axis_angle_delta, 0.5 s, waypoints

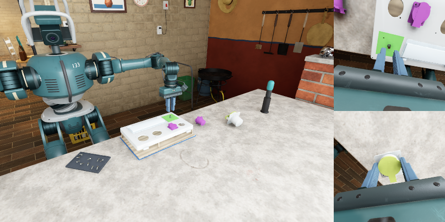R 485 -324 130, 5 3 -100, 93 -37 3, 49. L 437 414 111, 0 -3 -100, -1 -100 3, 18. Base. Camera 1171 -115 530, -74 51 -43, 57 82 -1

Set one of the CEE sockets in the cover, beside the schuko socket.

right position: 2.2 3.0 1.9; rotation: 0.07 -0.05 -1.00 38.6; gripper: 3.9
left position: 0.0 0.0 0.0
base: 0.0 0.0 0.0
